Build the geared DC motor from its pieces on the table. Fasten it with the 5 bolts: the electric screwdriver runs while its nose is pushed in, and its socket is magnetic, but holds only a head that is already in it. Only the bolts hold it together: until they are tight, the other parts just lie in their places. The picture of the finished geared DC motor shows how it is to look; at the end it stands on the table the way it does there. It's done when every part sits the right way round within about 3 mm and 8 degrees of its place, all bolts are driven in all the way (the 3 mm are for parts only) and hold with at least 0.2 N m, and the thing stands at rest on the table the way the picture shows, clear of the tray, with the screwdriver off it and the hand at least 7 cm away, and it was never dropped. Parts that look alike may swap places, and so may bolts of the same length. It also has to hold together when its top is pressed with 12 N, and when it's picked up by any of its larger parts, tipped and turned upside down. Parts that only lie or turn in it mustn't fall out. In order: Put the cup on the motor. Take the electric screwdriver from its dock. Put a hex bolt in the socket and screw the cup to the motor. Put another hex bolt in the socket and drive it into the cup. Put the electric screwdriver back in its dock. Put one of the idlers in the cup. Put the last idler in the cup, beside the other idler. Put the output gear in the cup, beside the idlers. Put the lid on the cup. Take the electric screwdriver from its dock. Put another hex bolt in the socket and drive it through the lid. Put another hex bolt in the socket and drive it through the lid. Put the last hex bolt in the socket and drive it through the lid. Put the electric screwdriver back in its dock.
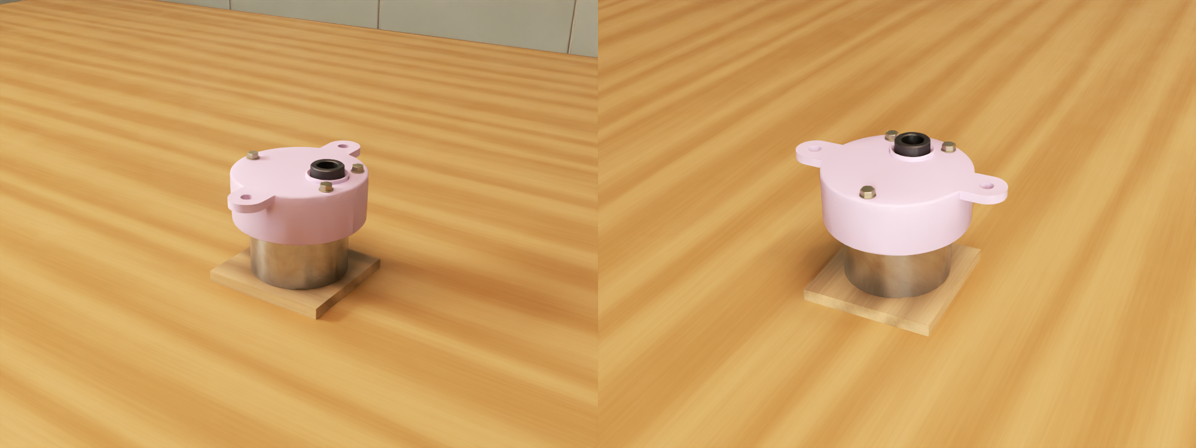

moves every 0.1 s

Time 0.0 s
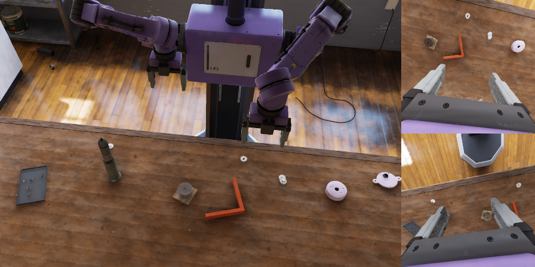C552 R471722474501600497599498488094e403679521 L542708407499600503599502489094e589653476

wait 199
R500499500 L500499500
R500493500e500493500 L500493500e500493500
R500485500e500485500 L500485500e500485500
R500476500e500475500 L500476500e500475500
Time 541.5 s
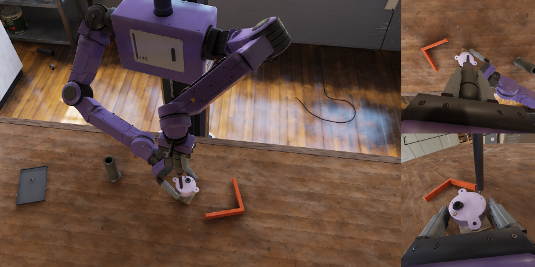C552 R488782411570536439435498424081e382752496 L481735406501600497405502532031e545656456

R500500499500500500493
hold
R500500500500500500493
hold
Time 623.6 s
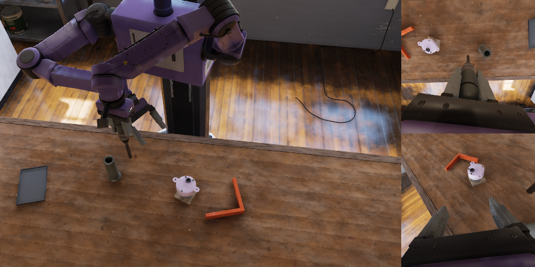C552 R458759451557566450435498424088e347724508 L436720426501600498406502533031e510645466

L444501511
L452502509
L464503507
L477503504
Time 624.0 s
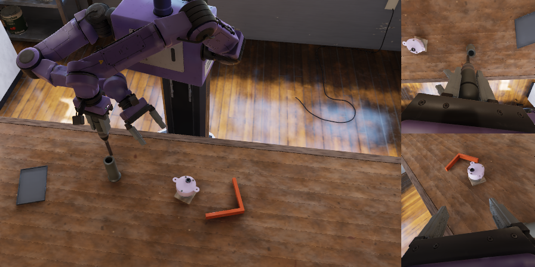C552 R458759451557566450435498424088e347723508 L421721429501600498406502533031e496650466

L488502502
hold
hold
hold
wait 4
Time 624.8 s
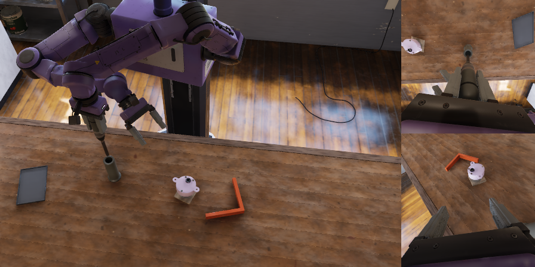C552 R458759451557566450435499424088e347723508 L419722429501600497406502533031e494651466

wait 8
L500501500
L500504499
L499512498
L499519498
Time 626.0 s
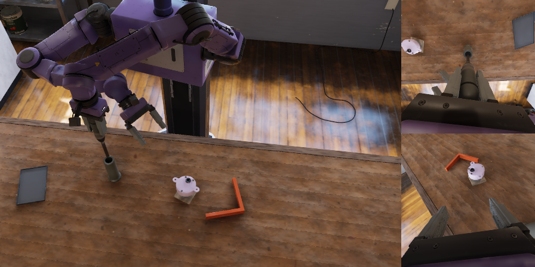C552 R458759451557566450435498424088e347723508 L419724429501600497406502533031e493652465

L499527499
L499533500
L500539500
L500542500
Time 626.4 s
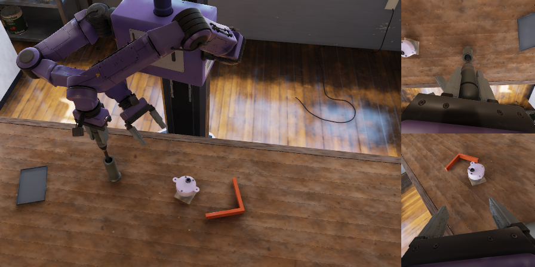C552 R458759451557566450435498424088e347723508 L418735429501600497406502533031e492654463

L501542500
L501540500
L501535500
L500529501
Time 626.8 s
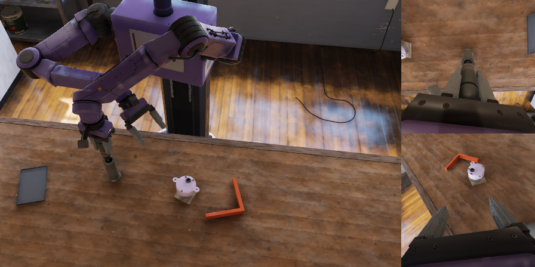C552 R458759451557566450435498424088e347723508 L418748429501600498406502533031e489658461

L500521500
L500514501
L500509500
L501505500
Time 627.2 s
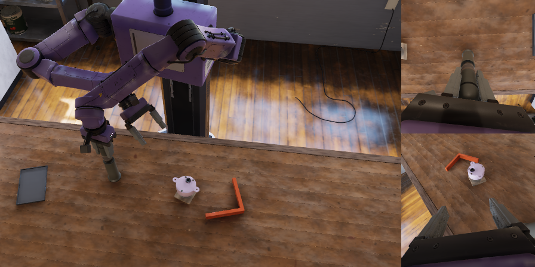C552 R458759451557566450435498424088e347723508 L419753429501600498406502533031e488661459

hold
L500501499
hold
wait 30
L499501499499499500515
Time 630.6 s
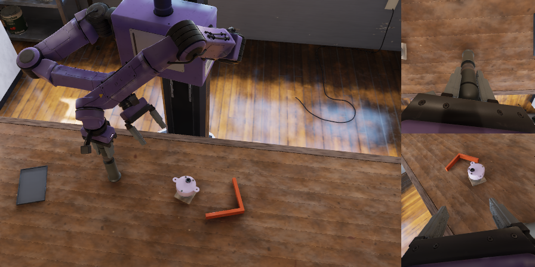C552 R458759451557566450435498424088e347723508 L419754429501600498406502533031e488661459

hold
hold
L500500500
hold
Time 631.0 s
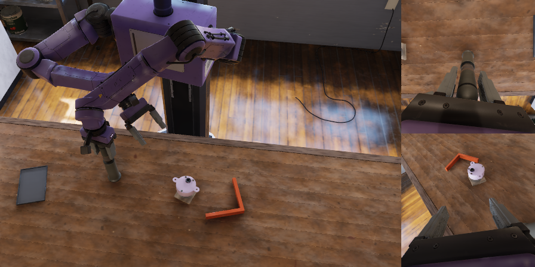C552 R458759451557566450435499424088e347723508 L418754428501600497405502532046e488661459

hold
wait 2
L500497500
L501492501
L501482500
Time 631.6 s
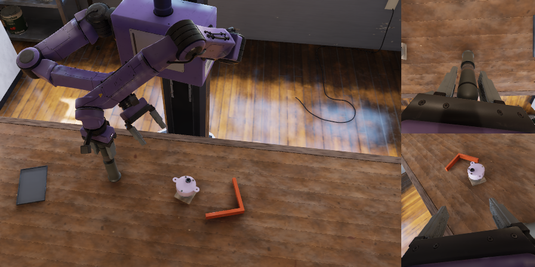C552 R458759451557566450435498424088e347723508 L418753429501600497405502532046e488661460

L501472500
L500463500
L500456500
L500453500
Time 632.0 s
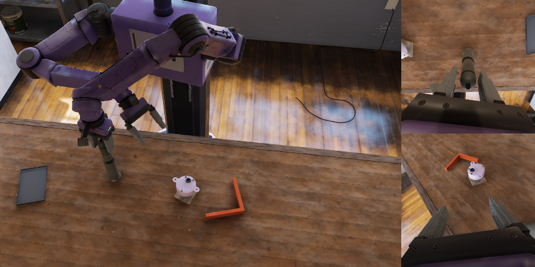C552 R458759451557566450435498424088e347723508 L419743429501600497405502532046e490657462

L500455500
L500462500
L500472500
L499483500
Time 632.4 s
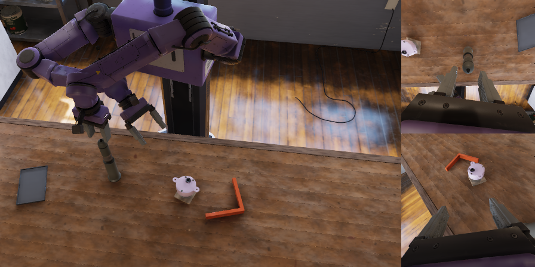C552 R458759451557566450435498424088e347723508 L419730429501600497405502532046e493653464

L499491500
hold
hold
hold
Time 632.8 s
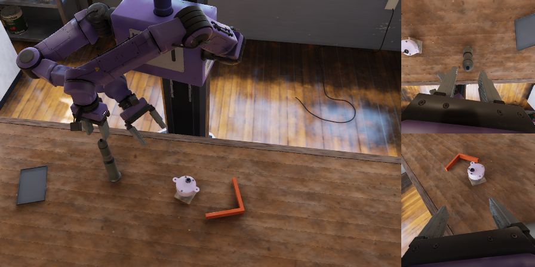C552 R458759451557566450435498424088e347723508 L418728429501600497405502532046e493653464

hold
hold
hold
hold
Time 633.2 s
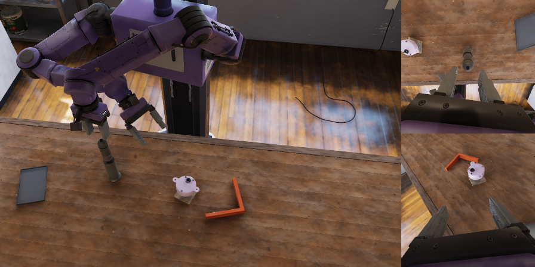C552 R458759451557566450435498424088e347723508 L418728429501600497405502532046e493653464

hold
hold
hold
hold
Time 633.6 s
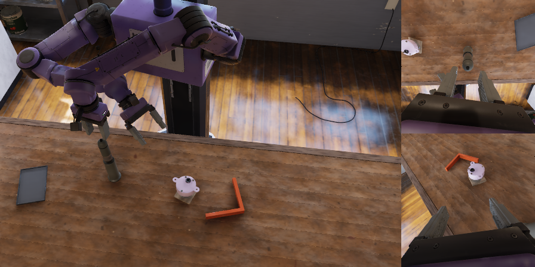C552 R458759451557566450435498424088e347723508 L418728429501600497405502532046e493653464

done
